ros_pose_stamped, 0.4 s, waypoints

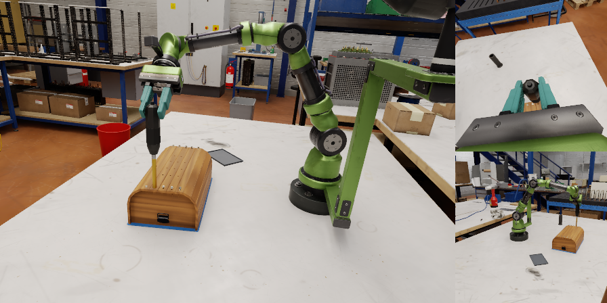R 440 255 313, -6 79 -61, 100 8 0, 31. Camera 163 890 493, 14 -92 -37, -98 -18 7
pose: {position: {x: 0.4398, y: 0.2550, z: 0.3126}, orientation: {x: -0.608, y: -0.661, z: -0.298, w: 0.323}}
gripper: {position: 0.0309}

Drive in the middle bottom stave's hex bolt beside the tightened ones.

pose: {position: {x: 0.4250, y: 0.2538, z: 0.3250}, orientation: {x: -0.609, y: -0.661, z: -0.296, w: 0.323}}
gripper: {position: 0.0000}
